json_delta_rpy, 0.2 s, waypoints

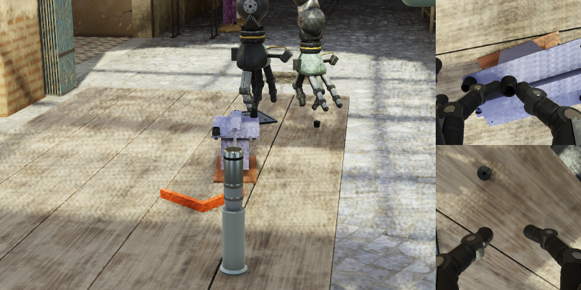R 333 -355 89, 0 0 -100, -71 71 0, 34, tips 0 -26 145, 23 103 129, 0 25 146, -23 98 133. L 444 -14 166, -1 1 -100, 26 97 1, 12, tips 0 16 144, 23 -78 145, 0 -14 146, -23 -78 145. Camera 193 1647 568, 19 -94 -29, -98 -20 -1

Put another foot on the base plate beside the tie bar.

{"right": {"position": {"x": -25.0, "y": -60.1, "z": -27.5}, "rotation": {"roll": 0.1, "pitch": -0.1, "yaw": -28.0}, "thumb": {"thumb_x": 0.0, "thumb_y": -0.1, "thumb_z": -0.1}, "index": {"index_x": 0.0, "index_y": -1.0, "index_z": 1.3}, "middle": {"middle_x": 0.0, "middle_y": 0.1, "middle_z": -0.1}, "ring": {"ring_x": 0.0, "ring_y": 4.1, "ring_z": -4.1}}, "left": {"position": {"x": 75.8, "y": -41.3, "z": -1.0}, "rotation": {"roll": -0.5, "pitch": -0.4, "yaw": -0.1}, "grip": 0.00, "thumb": {"thumb_x": 0.0, "thumb_y": -7.7, "thumb_z": -3.3}, "index": {"index_x": 0.0, "index_y": -0.4, "index_z": 0.2}, "middle": {"middle_x": 0.0, "middle_y": 12.6, "middle_z": -5.1}, "ring": {"ring_x": 0.0, "ring_y": 0.4, "ring_z": 0.0}}}
